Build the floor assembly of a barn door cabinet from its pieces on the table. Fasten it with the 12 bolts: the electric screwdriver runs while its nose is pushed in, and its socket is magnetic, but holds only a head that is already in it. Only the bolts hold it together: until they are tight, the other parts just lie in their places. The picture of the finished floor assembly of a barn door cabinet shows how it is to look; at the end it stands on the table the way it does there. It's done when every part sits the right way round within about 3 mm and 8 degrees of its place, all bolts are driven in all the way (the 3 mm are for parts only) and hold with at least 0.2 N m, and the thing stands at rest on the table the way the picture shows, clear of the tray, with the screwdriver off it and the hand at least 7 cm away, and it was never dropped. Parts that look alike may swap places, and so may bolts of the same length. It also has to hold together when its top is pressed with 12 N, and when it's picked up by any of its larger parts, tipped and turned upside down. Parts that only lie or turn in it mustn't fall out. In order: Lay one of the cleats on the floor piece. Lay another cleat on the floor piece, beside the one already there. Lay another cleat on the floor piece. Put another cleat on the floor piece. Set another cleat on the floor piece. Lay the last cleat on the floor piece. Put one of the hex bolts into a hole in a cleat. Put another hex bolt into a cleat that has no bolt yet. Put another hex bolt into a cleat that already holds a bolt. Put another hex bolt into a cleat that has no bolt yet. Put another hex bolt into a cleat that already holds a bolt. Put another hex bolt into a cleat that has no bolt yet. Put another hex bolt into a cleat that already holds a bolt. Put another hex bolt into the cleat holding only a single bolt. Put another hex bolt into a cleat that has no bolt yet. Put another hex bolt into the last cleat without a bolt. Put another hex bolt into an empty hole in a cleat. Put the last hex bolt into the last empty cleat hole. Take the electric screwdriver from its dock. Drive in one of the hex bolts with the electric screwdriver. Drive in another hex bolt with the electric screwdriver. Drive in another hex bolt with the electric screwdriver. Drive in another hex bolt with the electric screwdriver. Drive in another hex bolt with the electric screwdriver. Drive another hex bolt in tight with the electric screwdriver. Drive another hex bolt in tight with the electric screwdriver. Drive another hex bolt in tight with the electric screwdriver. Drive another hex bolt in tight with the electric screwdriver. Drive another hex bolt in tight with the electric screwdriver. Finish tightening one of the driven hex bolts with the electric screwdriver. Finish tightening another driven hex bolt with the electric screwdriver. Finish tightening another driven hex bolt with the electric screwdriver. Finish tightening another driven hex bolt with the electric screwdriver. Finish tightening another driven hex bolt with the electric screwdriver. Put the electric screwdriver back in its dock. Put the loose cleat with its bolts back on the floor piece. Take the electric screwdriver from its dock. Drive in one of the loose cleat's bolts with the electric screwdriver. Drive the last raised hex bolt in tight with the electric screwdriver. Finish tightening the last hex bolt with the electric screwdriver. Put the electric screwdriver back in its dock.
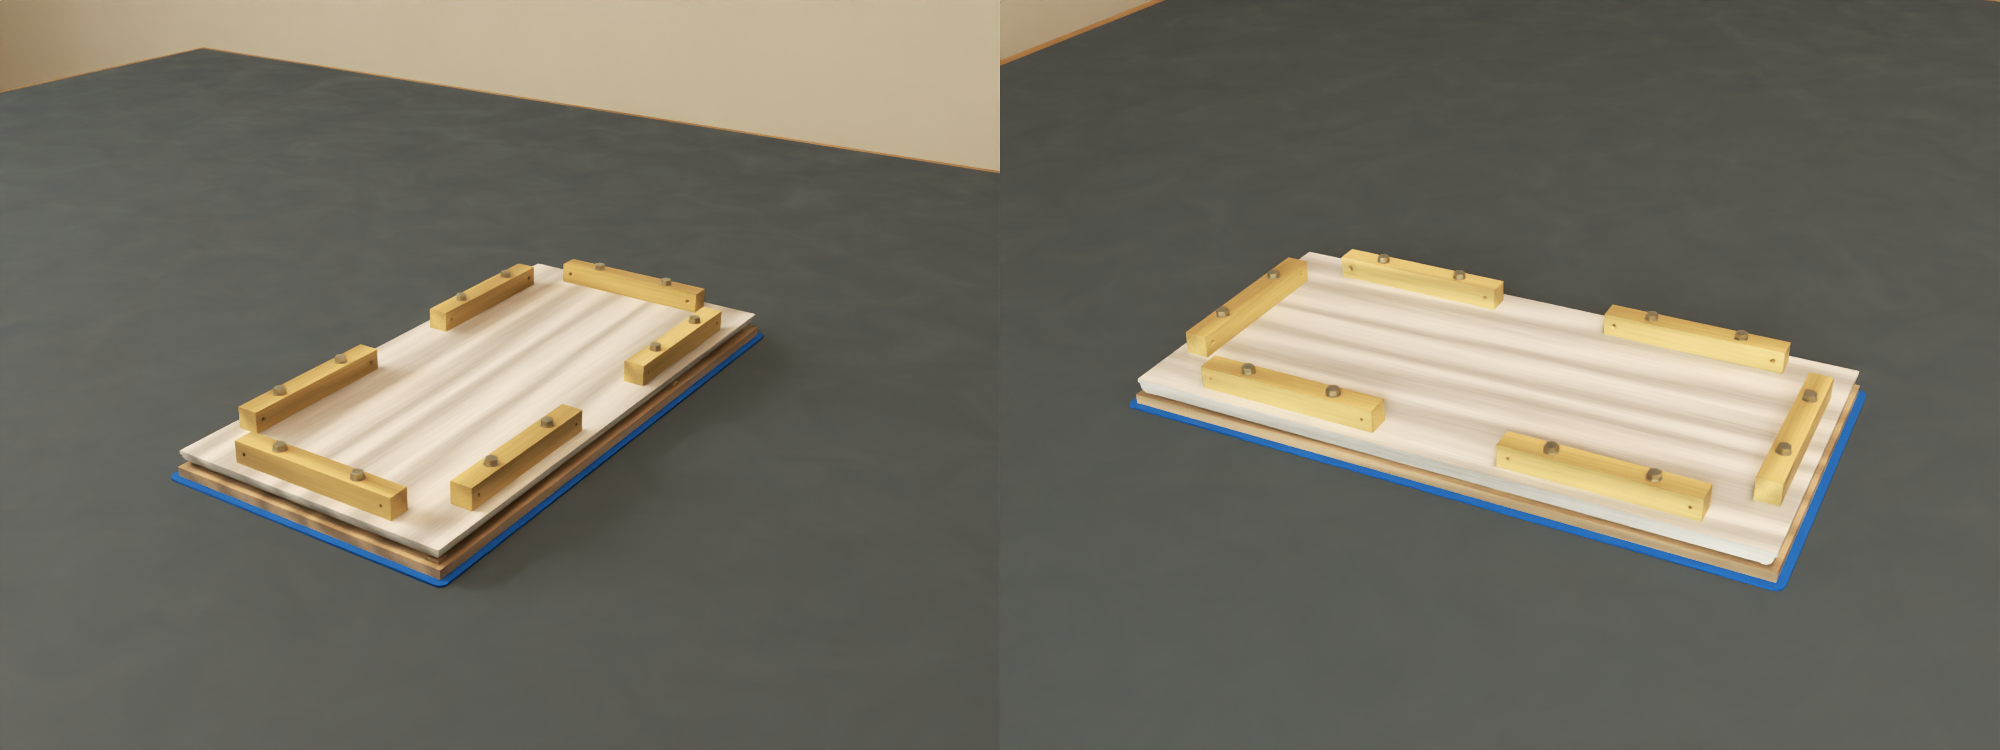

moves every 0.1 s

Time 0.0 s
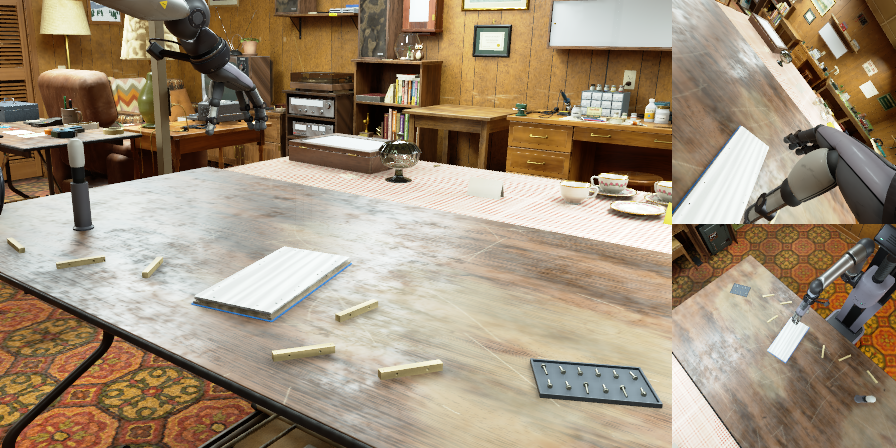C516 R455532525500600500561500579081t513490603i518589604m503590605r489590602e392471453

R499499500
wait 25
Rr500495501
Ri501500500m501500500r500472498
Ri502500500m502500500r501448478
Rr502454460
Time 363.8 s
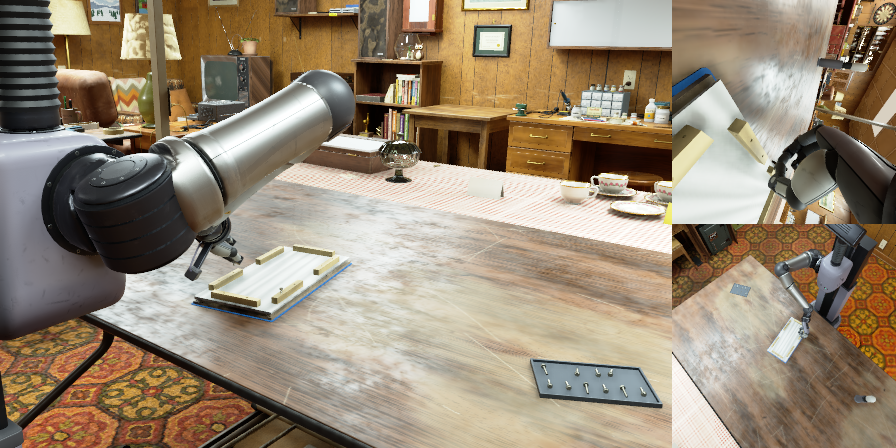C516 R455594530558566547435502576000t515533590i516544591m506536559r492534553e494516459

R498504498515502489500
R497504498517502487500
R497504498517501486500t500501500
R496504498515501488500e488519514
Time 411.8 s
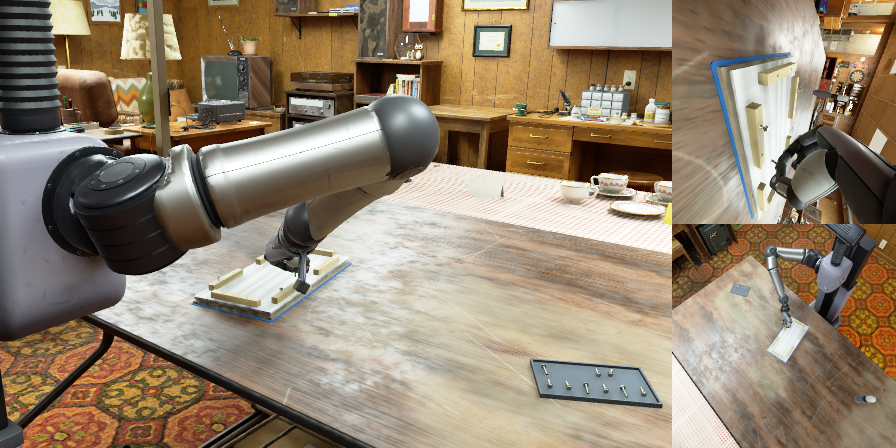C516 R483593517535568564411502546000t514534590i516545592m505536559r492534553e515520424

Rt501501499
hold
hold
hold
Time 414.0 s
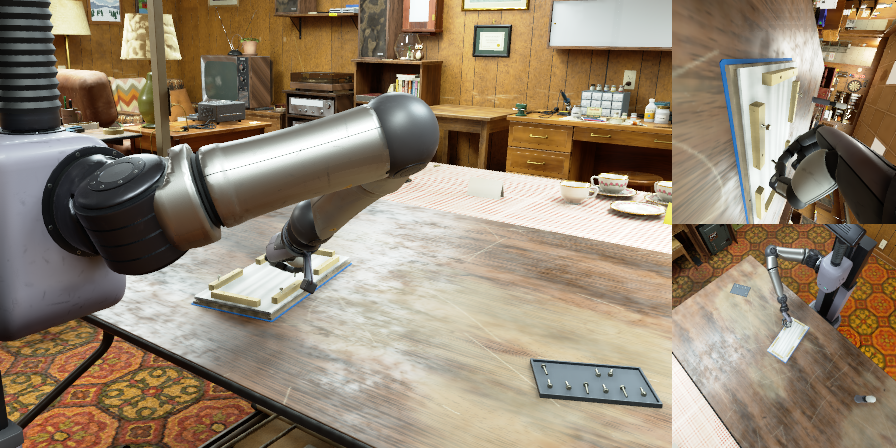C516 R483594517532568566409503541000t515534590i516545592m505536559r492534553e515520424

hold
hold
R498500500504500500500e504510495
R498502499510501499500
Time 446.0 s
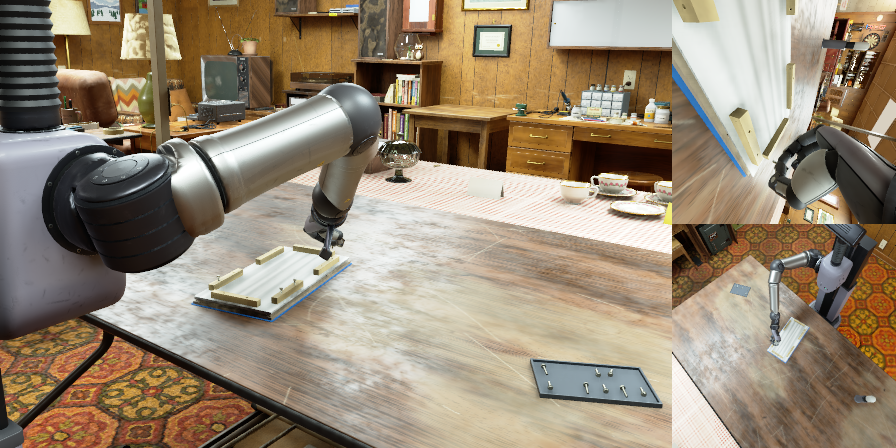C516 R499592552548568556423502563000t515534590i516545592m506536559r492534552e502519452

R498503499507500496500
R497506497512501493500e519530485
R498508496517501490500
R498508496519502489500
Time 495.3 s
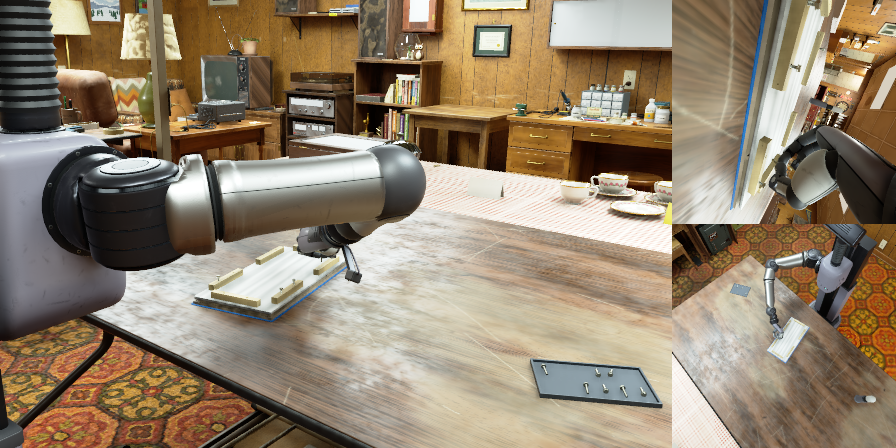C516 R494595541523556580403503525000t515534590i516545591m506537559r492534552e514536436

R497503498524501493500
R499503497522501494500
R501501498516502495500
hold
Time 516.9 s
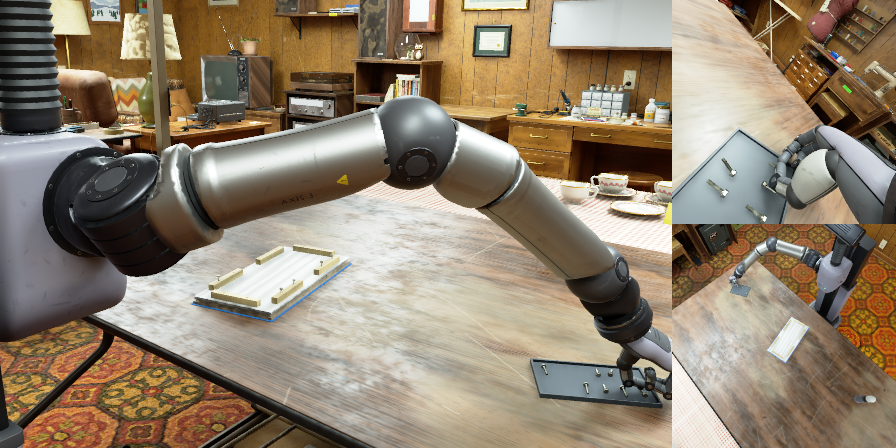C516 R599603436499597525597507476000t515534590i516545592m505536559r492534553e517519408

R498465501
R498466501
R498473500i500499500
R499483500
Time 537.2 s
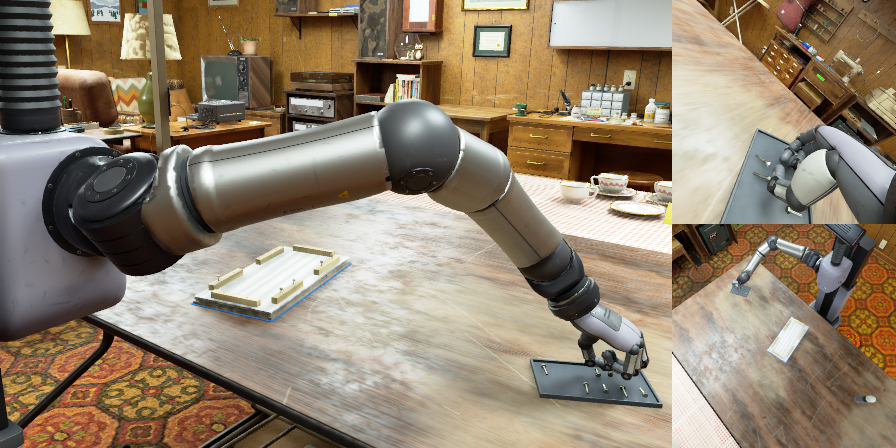C516 R592602445511597521588500453000t515530591i515549591m505537562r492534556e517520404

R502502507500502500500
R503504510
R504506511500503500500
R503507510
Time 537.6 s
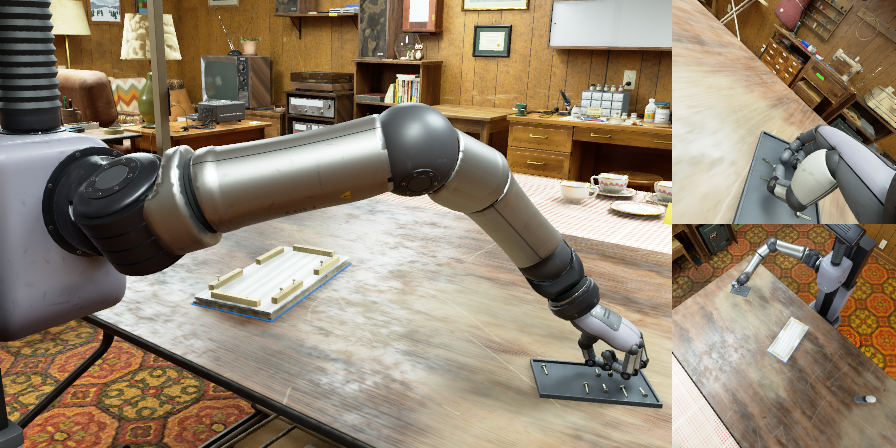C516 R593603447511597520587500451000t515530591i515549591m505537562r492534556e517521408

R501507506
R500505503
R499504501
hold
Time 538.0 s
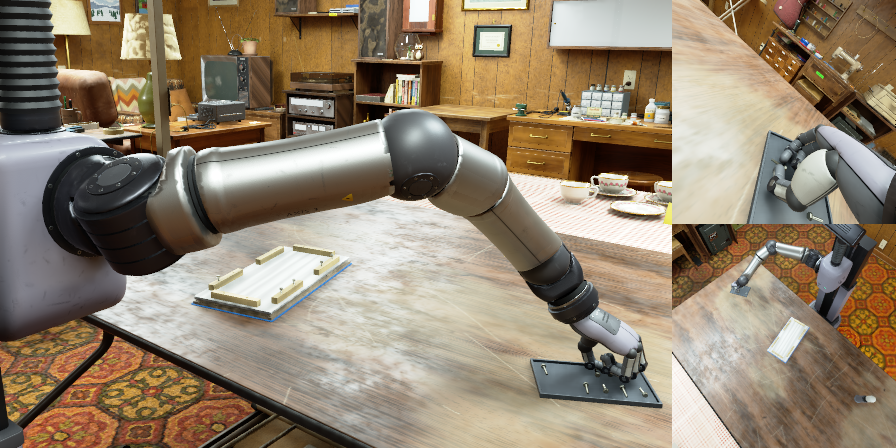C516 R593605449511597520587501450000t515531591i515549591m505537562r492534556e518523410

hold
Rt500499500
R499501500t500504500i501495500
hold
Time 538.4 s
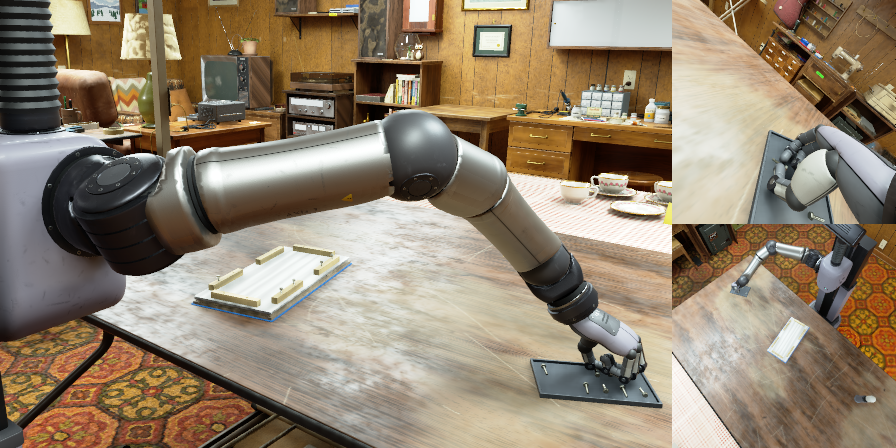C516 R593605449511597520587501450000t515531590i515549591m505537562r492534556e518523411

hold
Rt499498500i499500500
Rt500499499i500499499m500500499r500500499
Rm500500498r500500498
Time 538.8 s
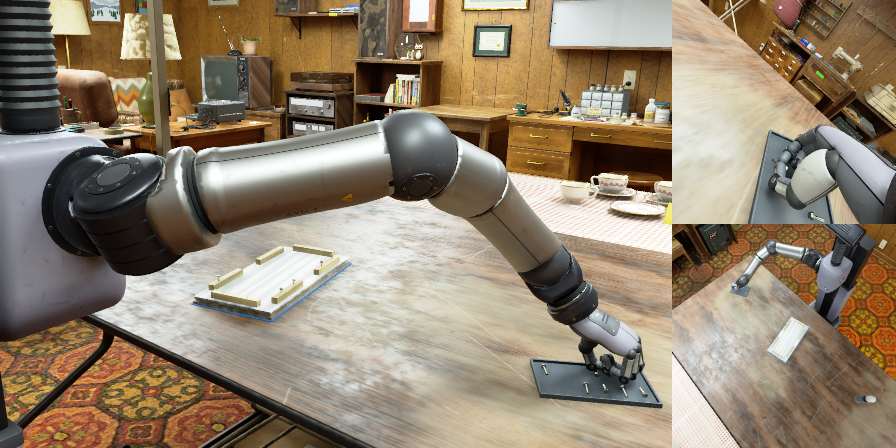C516 R593606449511597520587501450000t515533590i516545591m505537562r492534556e518523411

Rt500501500m500500498
Rm500500498r500500498
hold
hold
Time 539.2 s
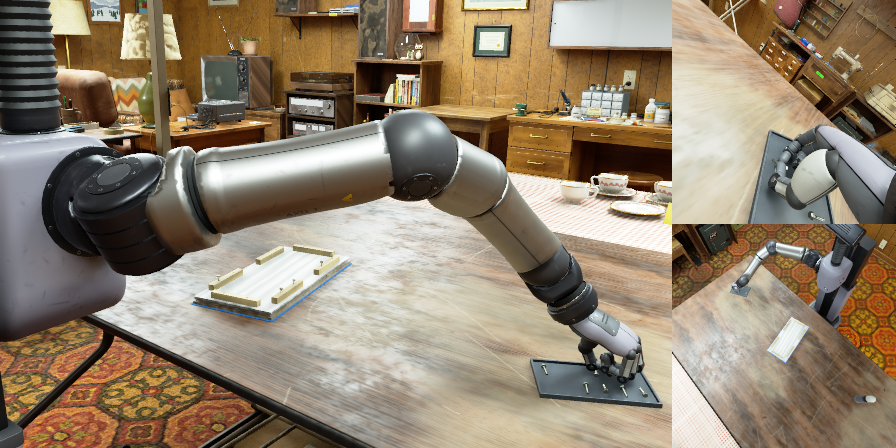C516 R593606449511597520587501450000t515534590i516545591m505537559r492534553e518523411

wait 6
R499499500
R499496500
R499489500
R499481500
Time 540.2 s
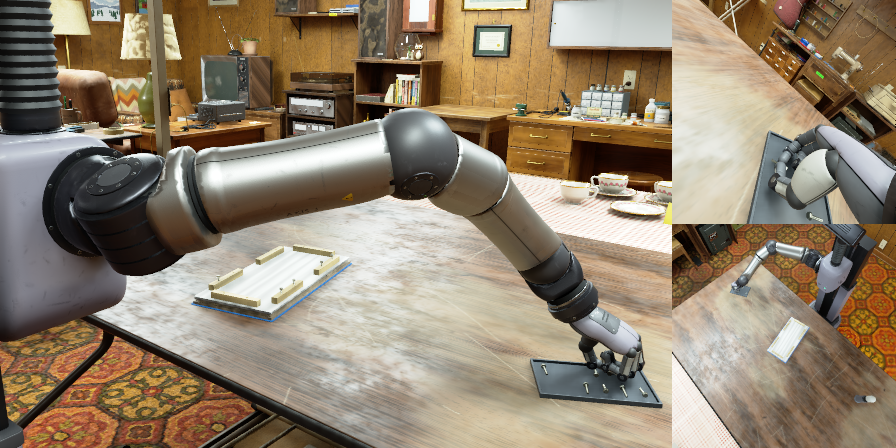C516 R593604449511597520587501450000t515534590i516545591m505537559r492534553e517523410

R499471499
R500465499
R500467499
R500473500
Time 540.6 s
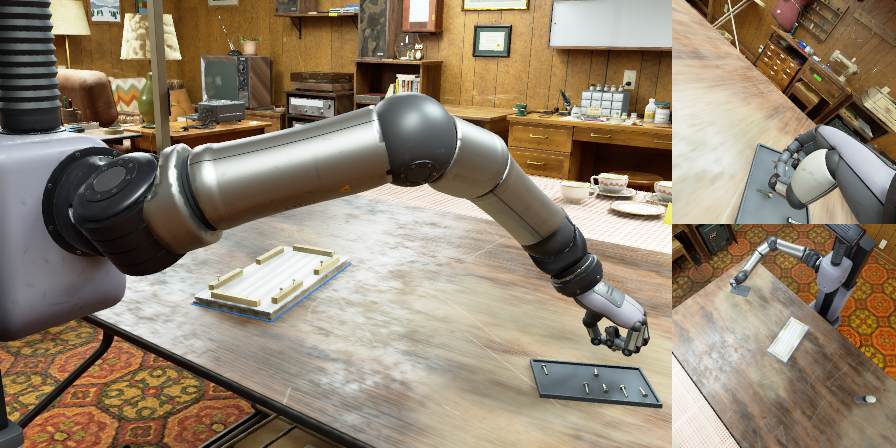C516 R594595449511597520587501450000t515534590i516545591m505537559r492534553e516519407

R499484500
hold
hold
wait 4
B500501500
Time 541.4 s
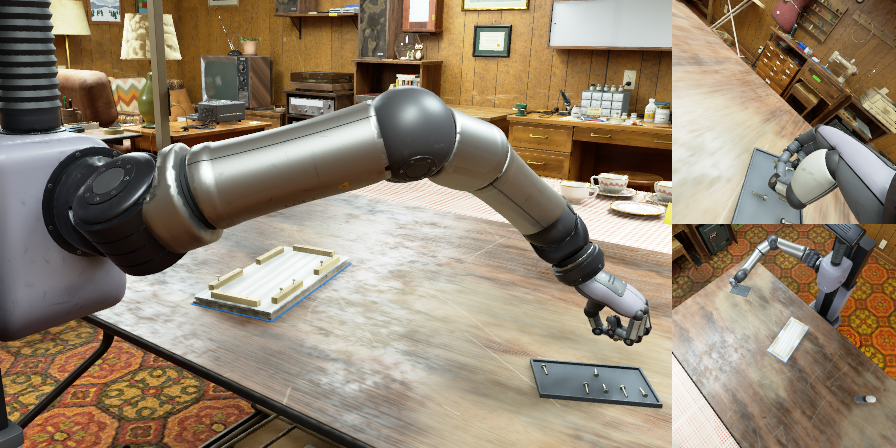C516 R594592449511597520587501450000t515534590i516545591m505537559r492534553e516517406

hold
hold
hold
R499499500
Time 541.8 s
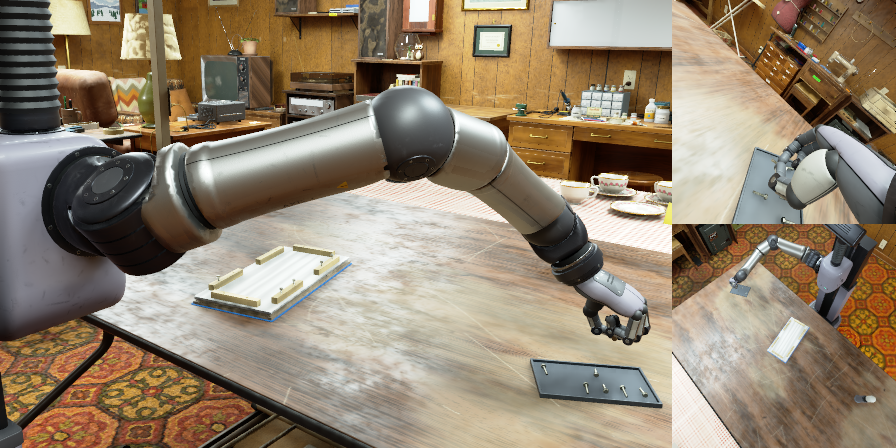C516 R593592449511597520587501450000t515534590i516545591m505537559r492534553e516517406

hold
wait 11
R499498500
R499496500
R498493501498497501500
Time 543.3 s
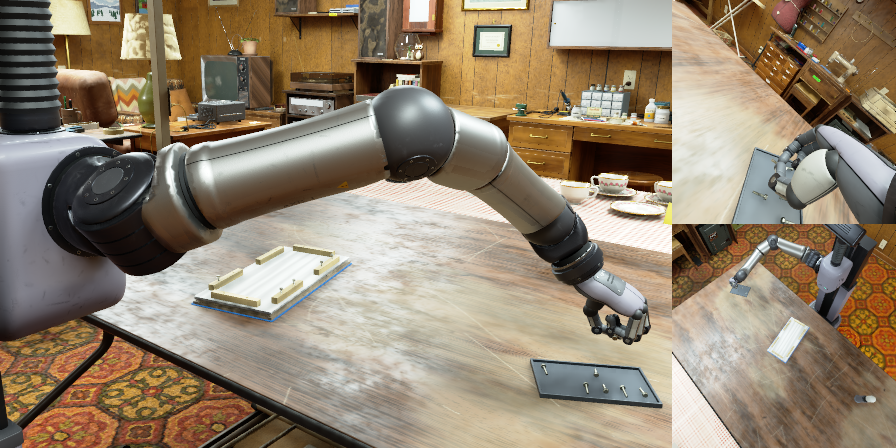C516 R593592449511597520587501450000t515534590i516545591m505537559r492534553e516517406

R496490501497494502500
R491488503494489503500
R486487505491484504500
R478488509489481504500
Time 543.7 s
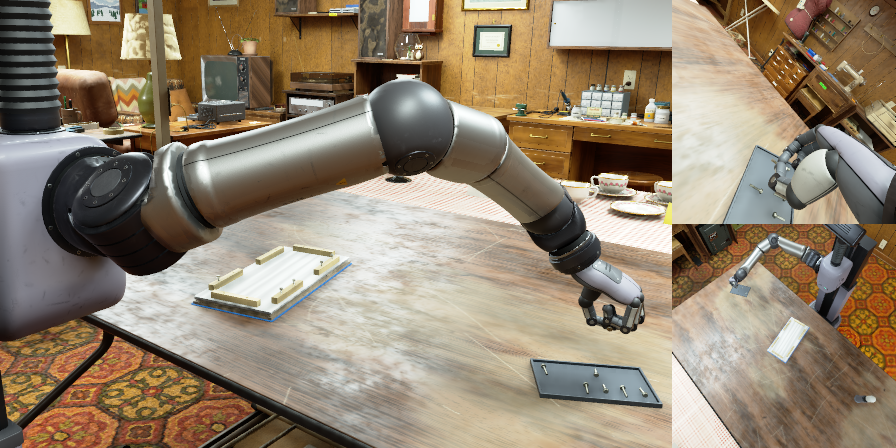C516 R591589449507598516591501458000t515534590i516545591m505537559r492534553e515515405

R471489513488479505500
R461490516487479504500
R454491519487478504500
R447492521487479503500
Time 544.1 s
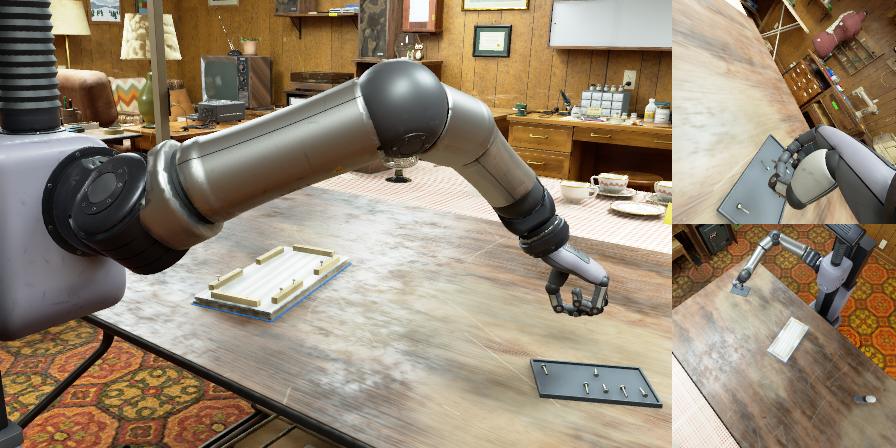C516 R579586454499600502598501483000t515534590i516545591m505537559r492534553e513511403

R443493522488480502500
R441494521488481501500
R441495521489482501500
R441497521489483500500
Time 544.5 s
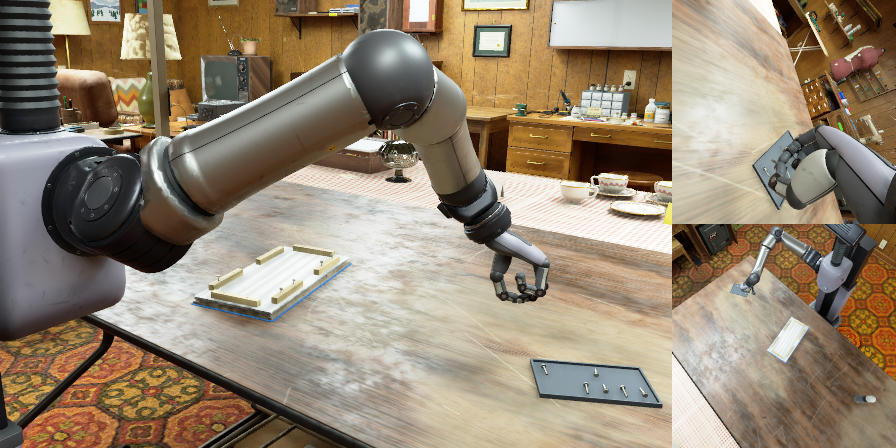C516 R561584461499599489600501503000t515534590i516545591m505537559r492534553e510504403

R441498522490484500500
R440498523490484499500
R440498523490484499500
R440499523490485499500
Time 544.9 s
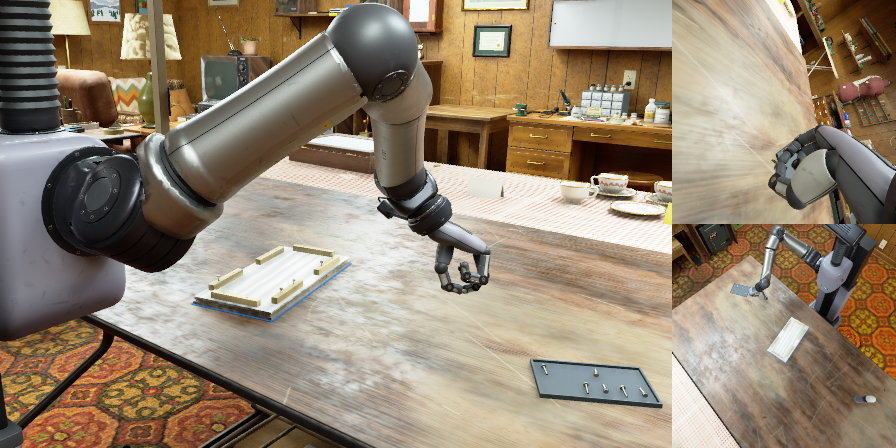C516 R543584467503598478598501520000t515534590i516545591m505537559r492534553e507499409

R440501524491485499500
R439503525491485498500
R439503524491485498500
R438503523491485497500
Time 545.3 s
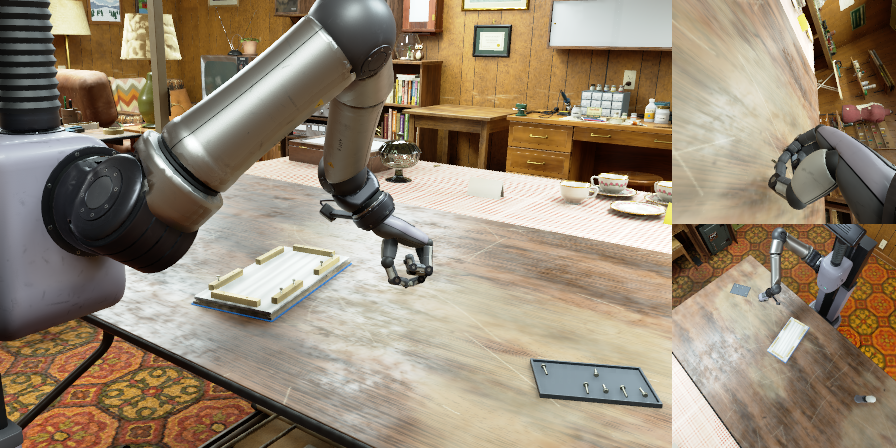C516 R525584475510595470593502536000t515534590i516545591m505537559r492534553e502494419

R438502522491485497500
R438502522491485496500
R439501523491484496500
R438502524491484495500
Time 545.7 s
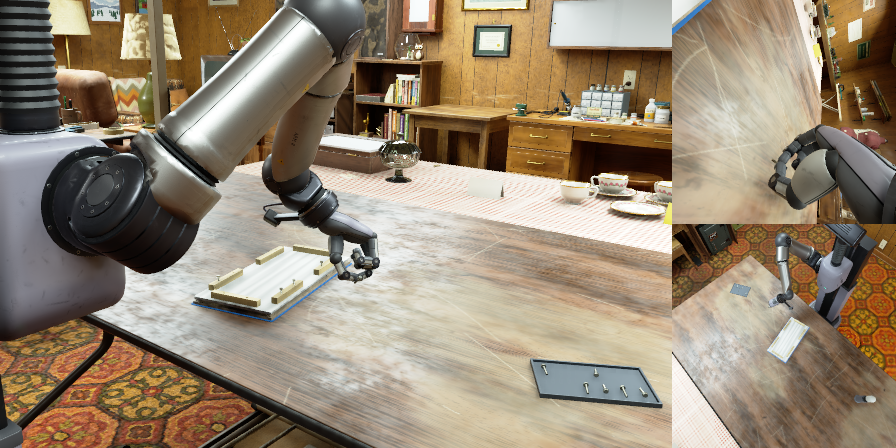C516 R506585482519591463586502551000t515534590i516545591m505537559r492534553e495491432

R437502525491484495500
R437504524491483494500
R437504524491482493500
R439506523491481493500
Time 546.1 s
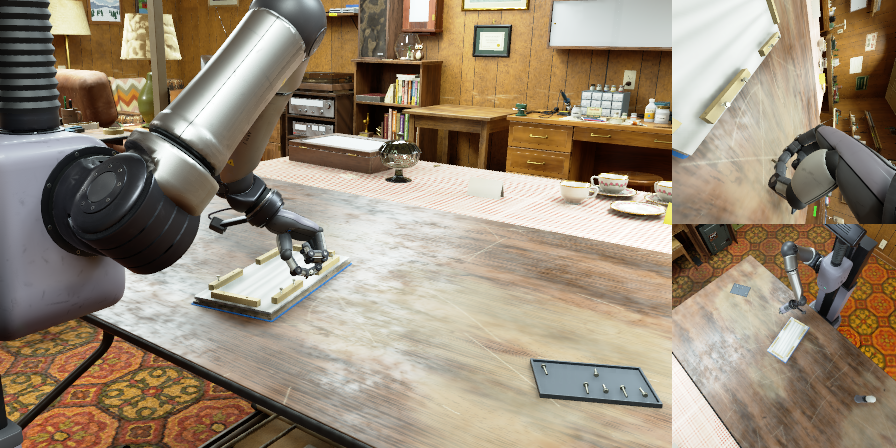C516 R487586489533585459576502565000t515534590i516545591m505537559r492534553e485491447

R441506522491480492500
R446507519491479491500
R452507517492478490500
R461507514492478489500
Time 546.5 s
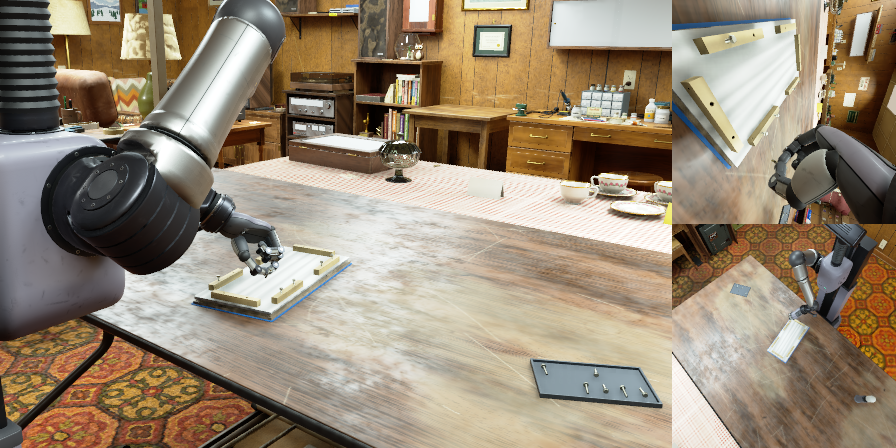C516 R472588495550577460559503580000t515534590i516545591m505537559r492534553e472494458

R469508512493479489500e476513520
R478507508495482491500e487514516
R486506505496487493500e496513512
R492503503498492496500
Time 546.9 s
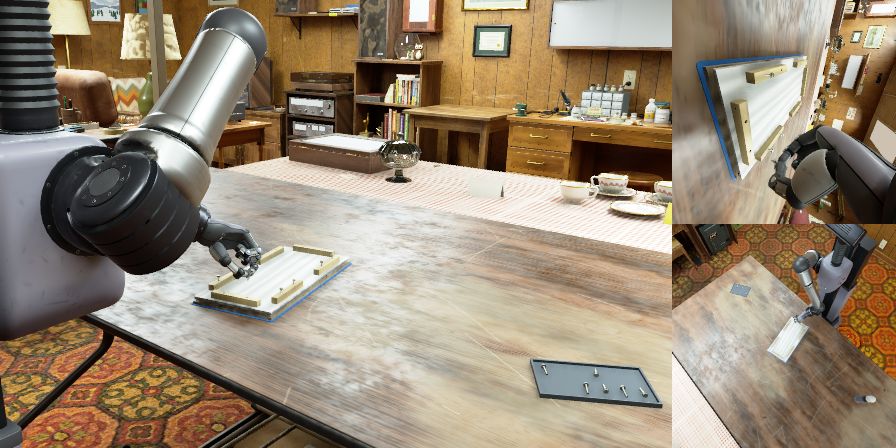C516 R465590498564569467544503590000t515534590i516545591m505537559r492534553e466498464

hold
R498500501500498499500
hold
hold
hold
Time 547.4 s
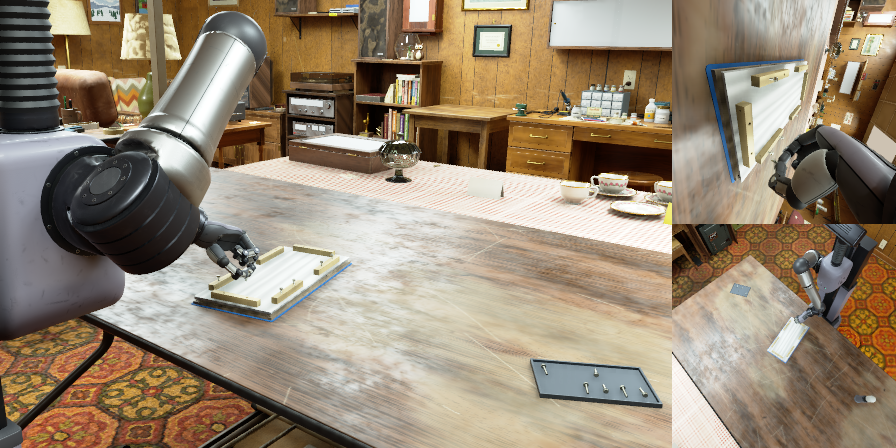C516 R465590499566568468541503591000t515534590i516545591m505537559r492534553e465499465

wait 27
Re506504501
Re518512502
Re531522503
Re538530503
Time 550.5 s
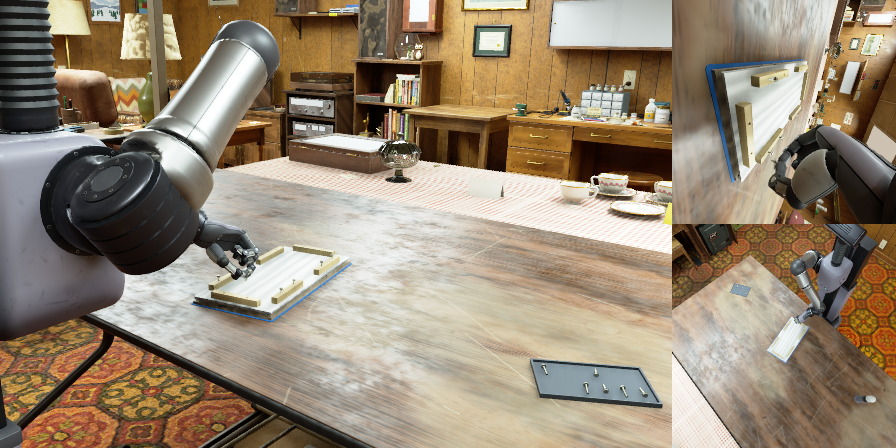C516 R465590499566568468541503591000t515534590i516545591m505537559r492534553e469501465

Re540536503
R500501500499500499500e534537503
R499503500497500493500
R498507500494500487500e483515515
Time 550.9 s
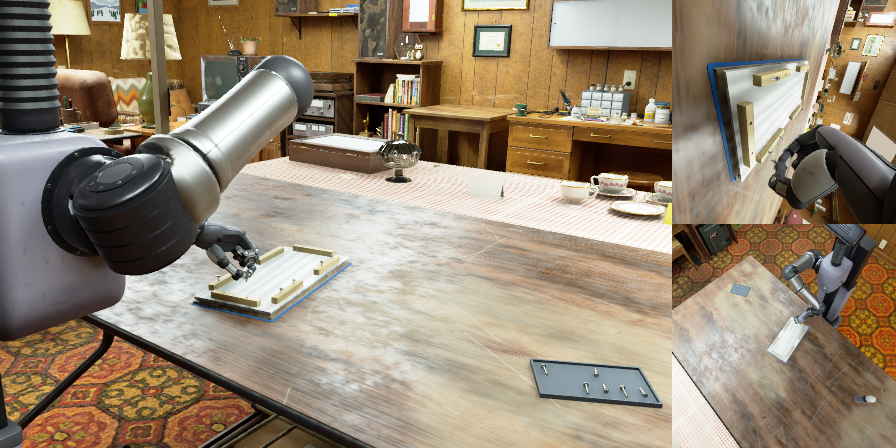C516 R465590499568566467542503591000t515534590i516545591m505537559r492534553e480512466

R497510500492500481500
R496512500491501478500
R497513500491501477500
R497512501491501479500
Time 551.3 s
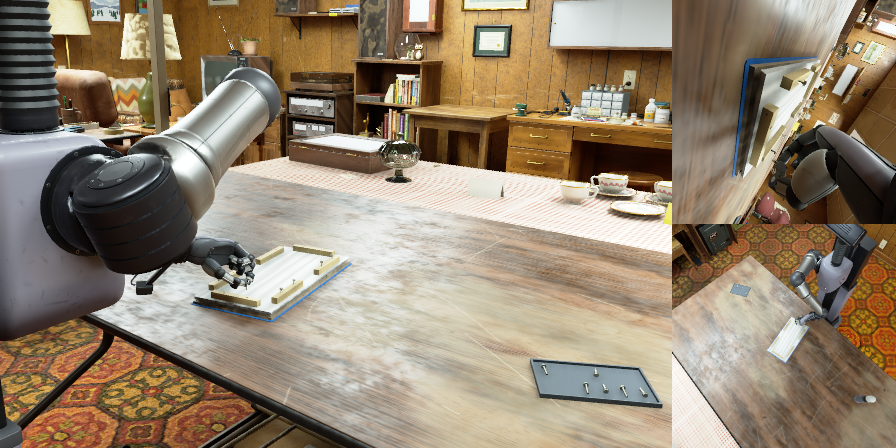C516 R465593499580545461543502590000t515534590i516545591m505537559r492534553e469516473

R498508501493500485500
hold
hold
R500500499500500499500
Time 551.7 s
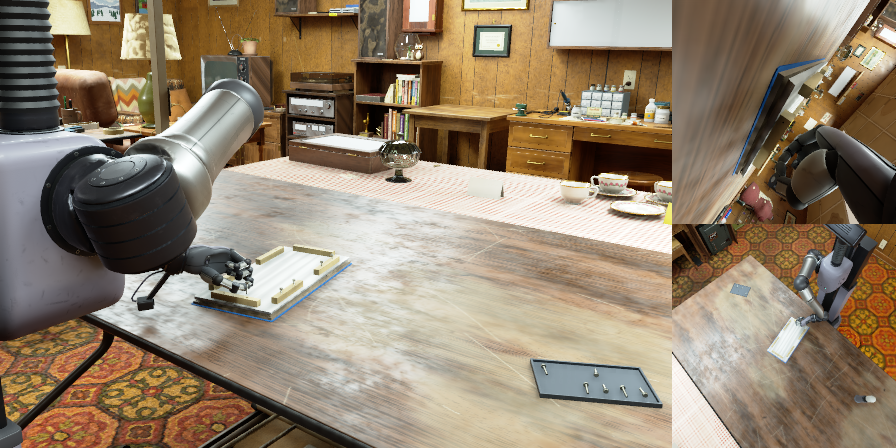C516 R464595499584535459543503590000t515534590i516545591m505537559r492534553e463520476

hold
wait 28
R500500500
R501501499
R501502499
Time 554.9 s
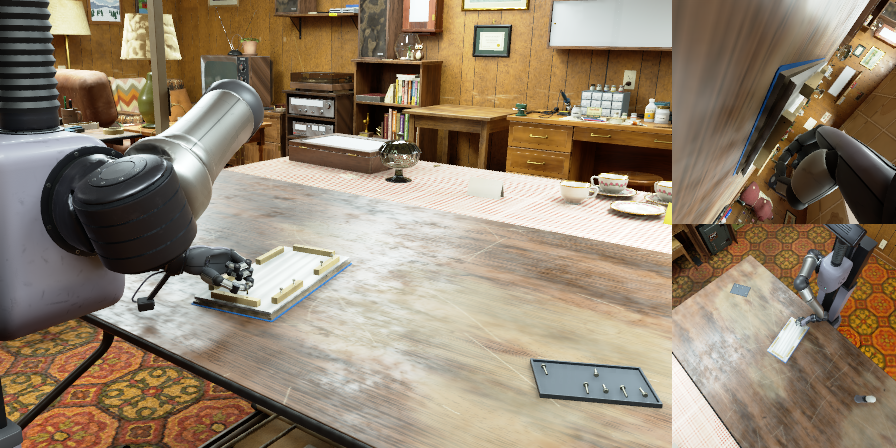C516 R465595499584535459543502590000t515534590i516545591m505537559r492534553e463520476

R501503499
R500504500
R500504500
R500504500
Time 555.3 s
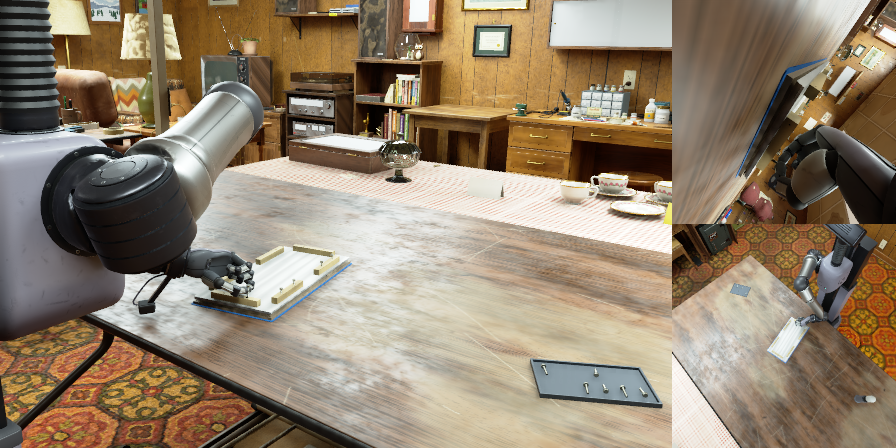C516 R465596499584535459543502590000t515534590i516545591m505537559r492534553e463521476

R500503499
R500502499
hold
hold
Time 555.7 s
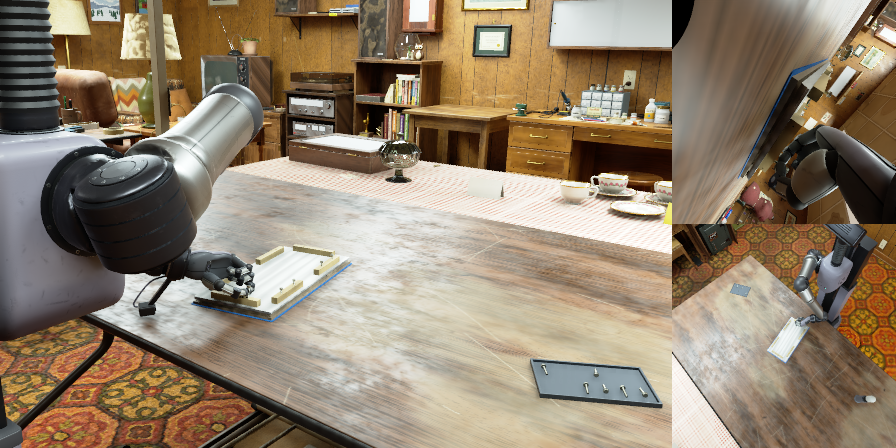C516 R465597498584535459543502590000t515534590i516545591m505537559r492534553e463522476

Ri500499500
hold
hold
hold
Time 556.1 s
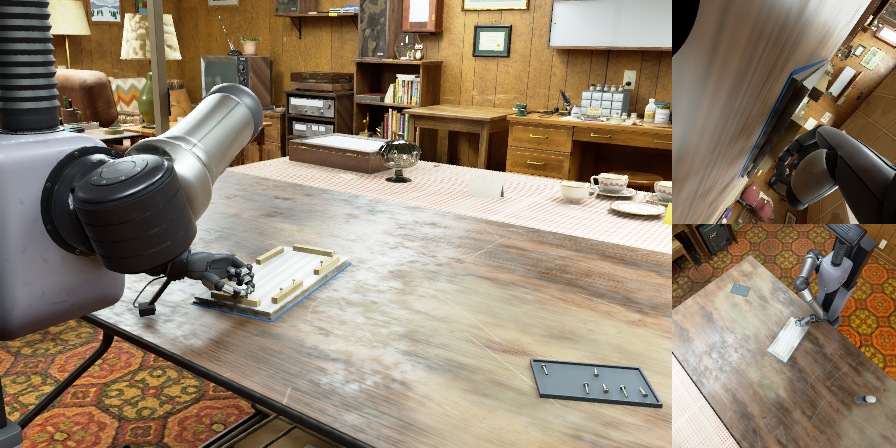C516 R465597498584535459543502590000t515534590i516545591m505537559r492534553e463522476

hold
hold
hold
hold
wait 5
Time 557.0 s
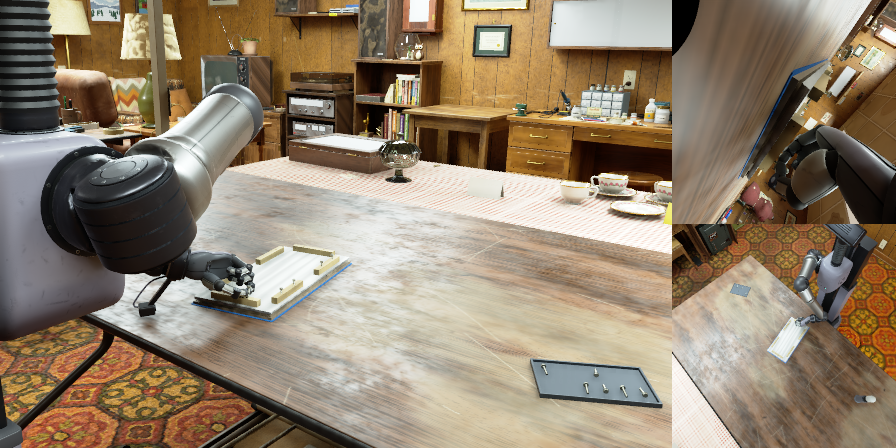C516 R465597498584535459543502590000t515534590i516545591m505537559r492534553e463522476

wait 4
R500499500
R500497500
R500495500501500502500
R500492500503499505500
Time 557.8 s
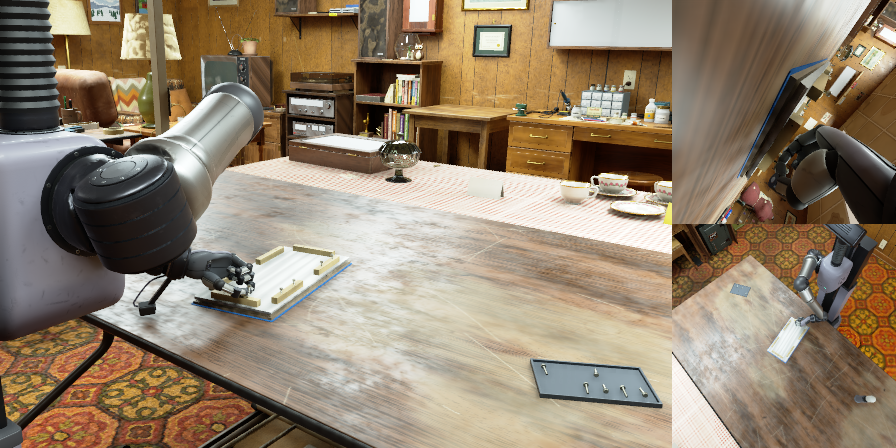C516 R465596499584535459543502590000t515534590i516545591m505537559r492534553e463521476

R501490499505498509500
R502488499508496514500
R504487498509496517500
R506487498510497520500
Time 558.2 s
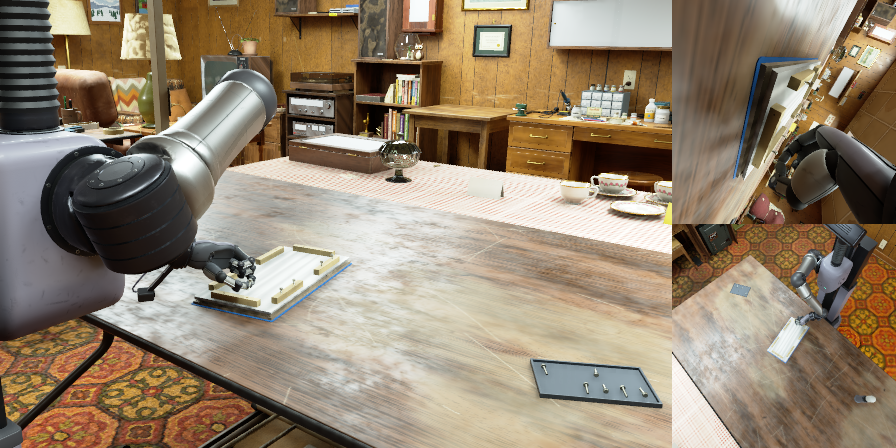C516 R465594499580548464540501592000t515534590i516545591m505537559r492534553e469516473

R509488498510499521500
R513490499510500522500
R518492499510500523500
R524494499509500523500
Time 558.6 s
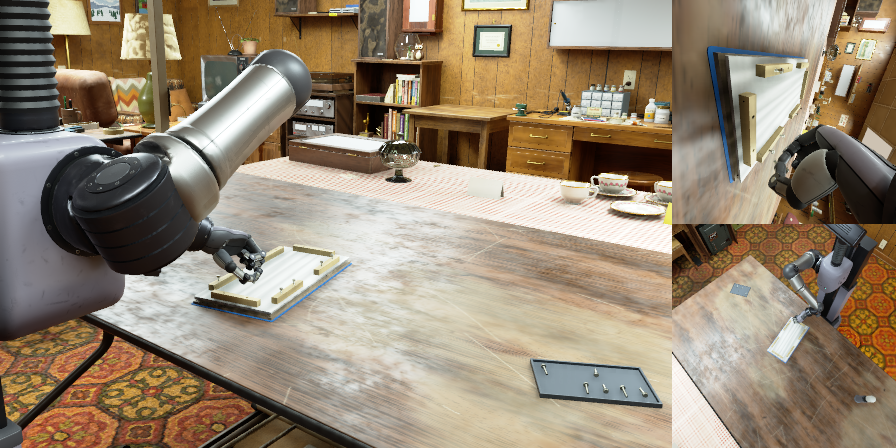C516 R469591498567569471539500592000t515534590i516545591m505537559r492534553e482510464

R530495499509500523500
R533497499509500523500
R535498498510500523500
R536498497510500523500e549507438
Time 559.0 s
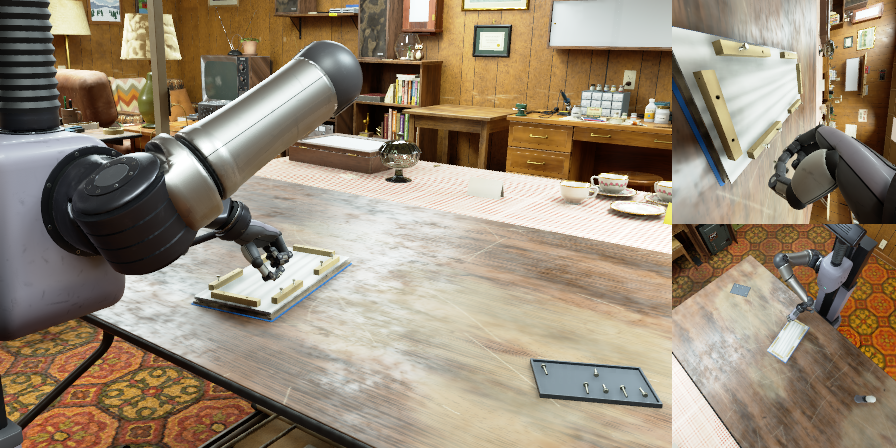C516 R478591498547586479539501592000t515534590i516545591m505537559r492534553e497507449

R536499497510500522500
R535500497510500522500
R532504497510500522500
R527508497510500523500
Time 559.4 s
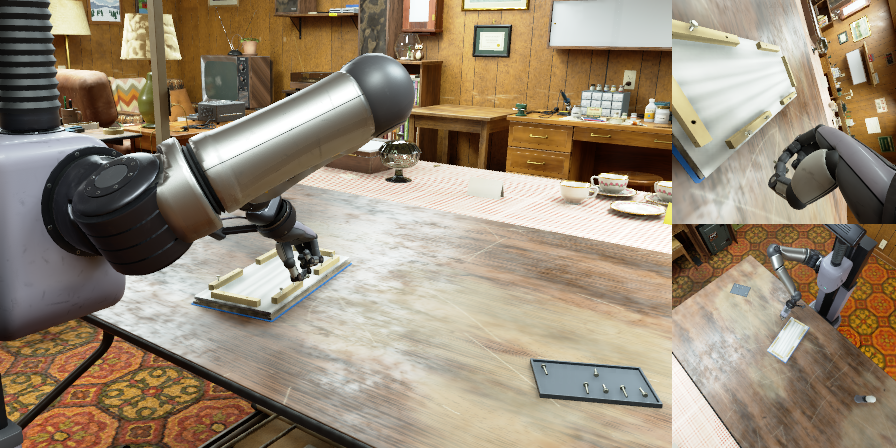C516 R488591498525596489539500592000t515534590i516544591m505537559r492534553e510511430

R520513497510500523500
R515517498510500523500
R511521498510500522500
R509522499509500522500
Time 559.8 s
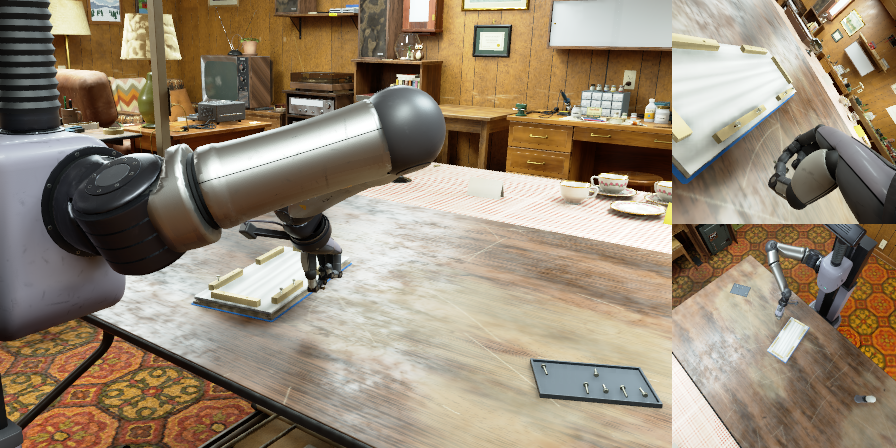C516 R493596497500600500539500592000t515534590i516544591m505537559r492534553e516519416

R507521499508500520500e508527475
R505519499507500517500
R503517499505500512500
R501514499504500507500
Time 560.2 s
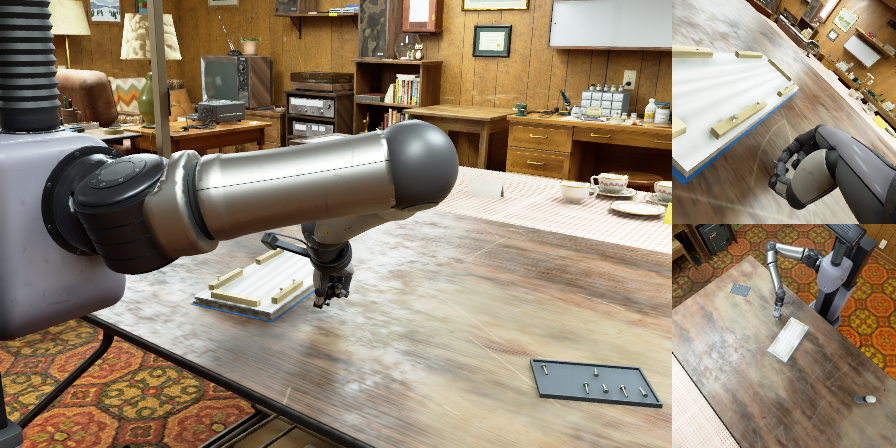C516 R494603497481598508539500592000t515534590i516544591m505537559r492534553e518526409

R500510500
R499507500
hold
R499502500
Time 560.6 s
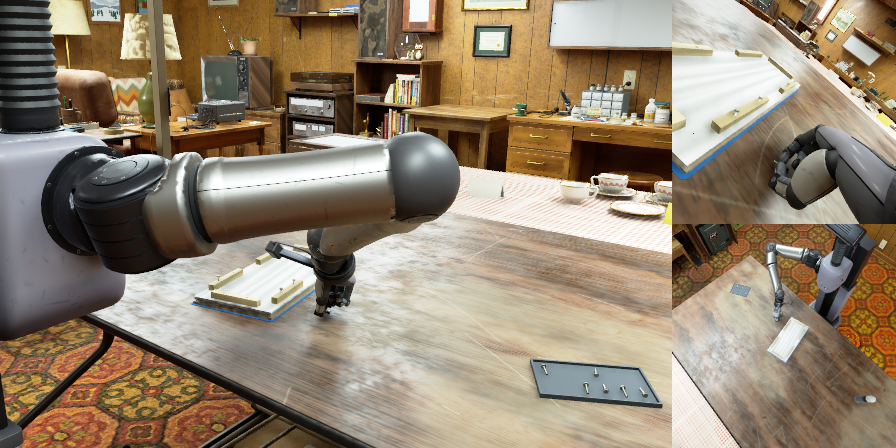C516 R494605497478597510539500592000t515534590i516544591m505537559r492534553e518529409

hold
hold
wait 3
Ri500501500
Rt500498500i500503500m500500502r500500501
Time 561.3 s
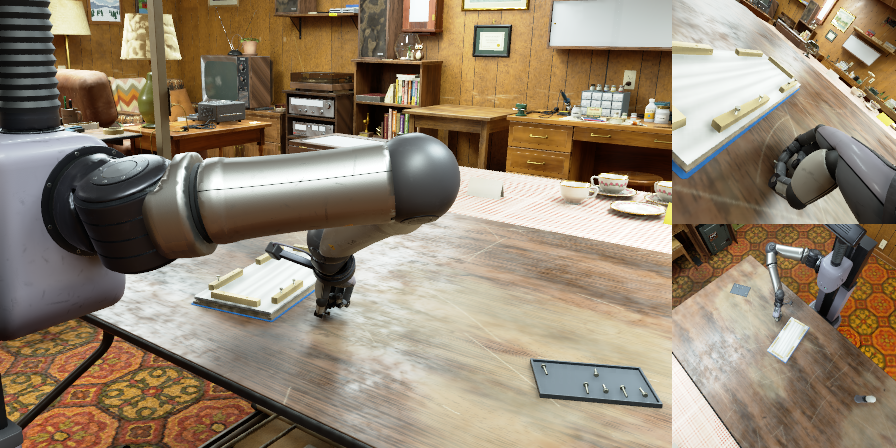C516 R494606497478597510539500592000t515534590i516545591m505537559r492534553e518529409

Rt499496501i499504501r500500502
hold
Rm500500502r500500502
Rt500499500i500501500
hold
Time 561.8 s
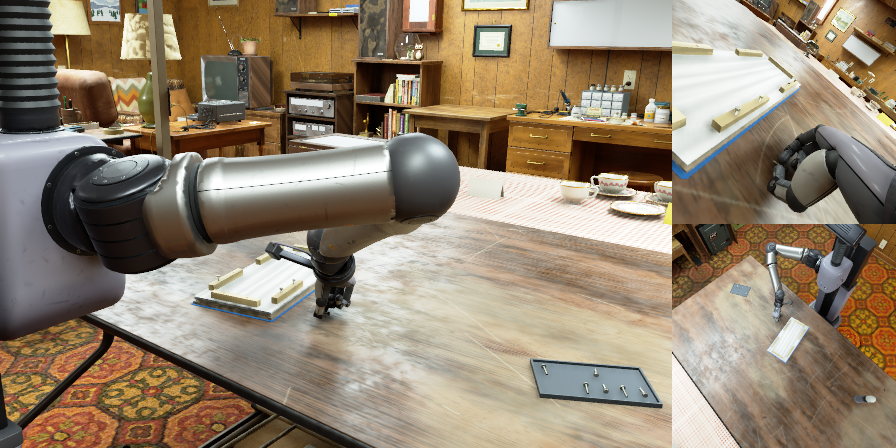C516 R494606497478597510539500592000t514530591i515548592m505537562r492534555e518529409

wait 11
R500500500
hold
R501501500
hold
Rt500505500i500495500
hold
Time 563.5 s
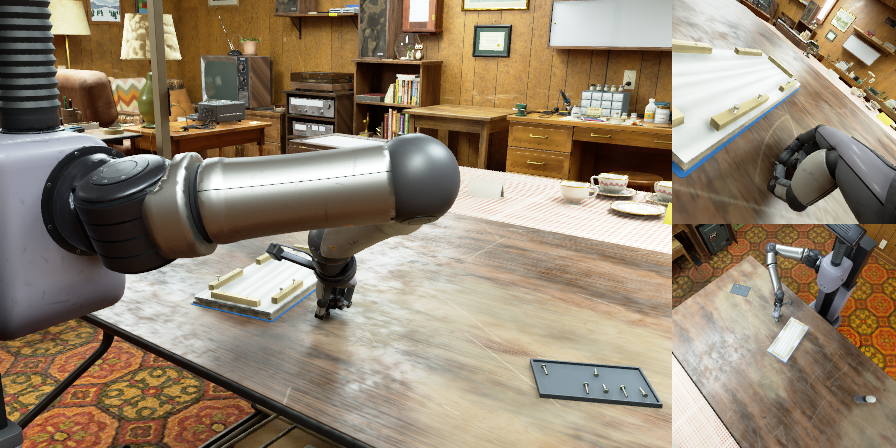C516 R495606497478597510539500592000t514531590i515548592m505537563r492534556e518529409

Ri501495499
hold
Rt500500499m500500499r500500499
Ri500499499m500500498r500500498
